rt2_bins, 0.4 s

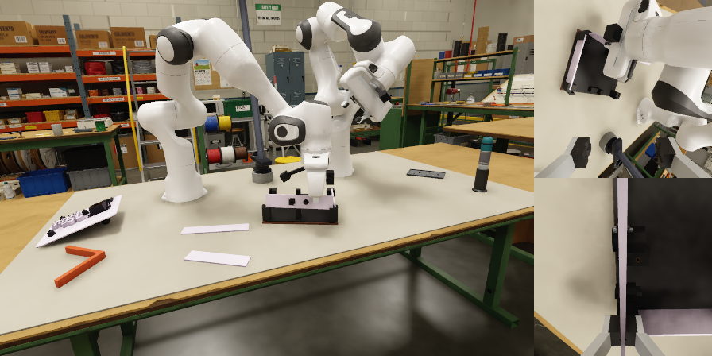R 513 11 848, -2 0 -100, -89 46 1, 3. L 431 188 1087, -1 -70 -71, 0 -71 70, 60. Camera 1278 -384 1172, -91 29 -29, 32 95 -5

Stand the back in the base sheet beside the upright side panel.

0 127 127 123 128 126 128 255 128 128 128 128 128 128 62
